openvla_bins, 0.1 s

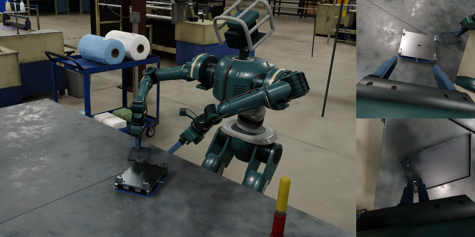R -202 140 1919, -3 94 34, -16 33 -93, 12. L -6 108 1476, -64 59 50, 40 -30 87, 90. Base. Camera 816, 3 -94 -34

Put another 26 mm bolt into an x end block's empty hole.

128 128 128 128 128 128 28 128 128 128 128 128 128 209 128 128 128
